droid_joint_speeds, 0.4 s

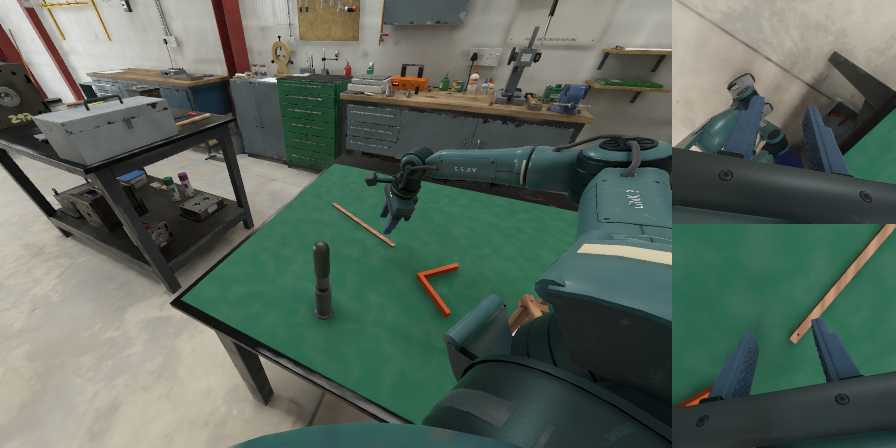R joints 106 77 -121 90 -89 58 -47, 482 -485 126, 29 3 -96, 83 -51 23, 50. L joints 133 61 -126 114 -70 86 96, 401 289 273, 0 0 -100, 77 -64 0, 37. Torso joints 376. Base. Head -35 38. Camera 100 -49 557, 65 -45 -61, -57 -82 0

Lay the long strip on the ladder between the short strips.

[-0.20, 0.01, 0.04, -0.22, 0.11, -0.30, 0.83, 0.54, 0.00, 0.00, 0.00, 0.00, 0.00, 0.00, 0.00, 0.67, 0.000, 0.000, 0.000, 0.000, 0.00, 0.00]
